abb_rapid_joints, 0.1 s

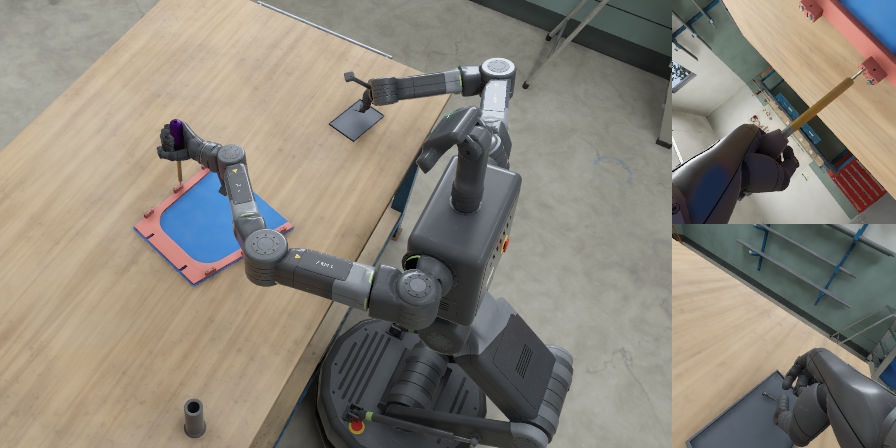R joints 65 80 -69 115 39 -88 123, 458 -488 31, 24 2 -97, 18 -98 3, 0, tips 17 36 106, 18 58 108, 7 43 74, -10 41 66, -21 39 59. L joints 93 11 -93 60 4 -46 -3, 803 69 178, 83 55 -10, -53 83 15, 0, tips 36 -63 103, 20 -35 71, 5 -34 71, -9 -30 67, -21 -29 65. Torso joints 190. Base. Camera 1 1078 1631, 17 -57 -80, -89 -43 12
T_ROB_R: MoveAbsJ [64.8,80.1,-69.1,115.0,38.9,-87.8,122.8], vmax, fine, tool0;
T_ROB_R: g_MoveTo 0.0;
T_ROB_R: Set_thumb [17.4,36.1,106.3];
T_ROB_R: Set_index [18.5,57.9,107.7];
T_ROB_R: Set_middle [6.6,43.2,74.2];
T_ROB_R: Set_ring [-9.7,40.6,66.2];
T_ROB_R: Set_little [-21.1,39.0,59.5];
T_ROB_L: MoveAbsJ [92.6,11.1,-93.1,60.5,3.5,-45.7,-3.2], vmax, fine, tool0;
T_ROB_L: g_MoveTo 0.0;
T_ROB_L: Set_thumb [35.6,-62.8,102.8];
T_ROB_L: Set_index [19.6,-35.3,70.9];
T_ROB_L: Set_middle [5.5,-33.9,70.5];
T_ROB_L: Set_ring [-8.9,-29.8,66.8];
T_ROB_L: Set_little [-21.4,-28.9,64.7];
Set_torso [190.0];
Set_base [0.0,0.0,0.0];

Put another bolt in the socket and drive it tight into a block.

T_ROB_R: MoveAbsJ [64.8,80.2,-69.1,115.0,38.9,-87.8,122.8], vmax, fine, tool0;
T_ROB_R: Set_thumb [17.4,36.2,106.3];
T_ROB_R: Set_index [18.9,58.1,107.6];
T_ROB_R: Set_middle [6.6,43.3,74.3];
T_ROB_R: Set_ring [-9.7,40.6,66.3];
T_ROB_R: Set_little [-21.0,39.0,60.1];
T_ROB_L: MoveAbsJ [92.6,11.2,-93.1,60.8,3.7,-45.9,-3.3], vmax, fine, tool0;
T_ROB_L: Set_thumb [34.4,-64.9,101.6];
T_ROB_L: Set_index [20.8,-43.5,56.7];
T_ROB_L: Set_middle [5.4,-43.8,58.5];
T_ROB_L: Set_ring [-10.1,-41.1,53.7];
T_ROB_L: Set_little [-21.2,-39.1,46.8];
